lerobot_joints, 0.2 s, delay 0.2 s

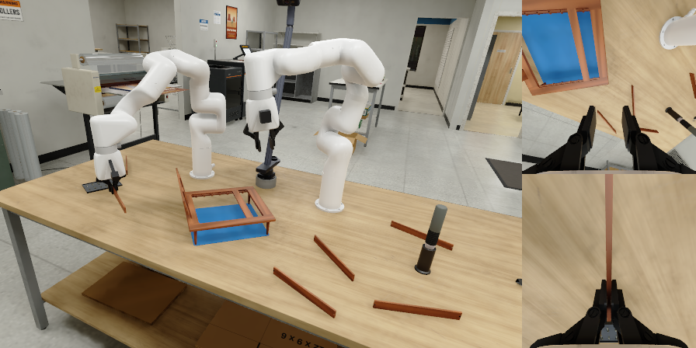R joints 30 17 -45 127 18 44 -87, 512 -438 85, -2 2 -100, 86 -51 -3, 4. L joints 44 -14 -10 112 -5 91 -108, 379 143 337, -10 12 -99, -60 78 16, 36. Camera 1315 540 646, -85 -37 -38, -42 91 5
{"right_j1.pos": 30.2, "right_j2.pos": 17.1, "right_j3.pos": -44.8, "right_j4.pos": 126.7, "right_j5.pos": 18.4, "right_j6.pos": 44.0, "right_j7.pos": -86.8, "right_grip.pos": 5, "left_j1.pos": 44.3, "left_j2.pos": -13.9, "left_j3.pos": -10.4, "left_j4.pos": 112.0, "left_j5.pos": -5.2, "left_j6.pos": 90.6, "left_j7.pos": -107.6, "left_grip.pos": 41}

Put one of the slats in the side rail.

{"right_j1.pos": 37.0, "right_j2.pos": 8.0, "right_j3.pos": -46.2, "right_j4.pos": 124.5, "right_j5.pos": 12.9, "right_j6.pos": 58.8, "right_j7.pos": -66.4, "right_grip.pos": 0, "left_j1.pos": 39.9, "left_j2.pos": -0.8, "left_j3.pos": -11.2, "left_j4.pos": 99.0, "left_j5.pos": 3.4, "left_j6.pos": 99.6, "left_j7.pos": -78.6, "left_grip.pos": 41}
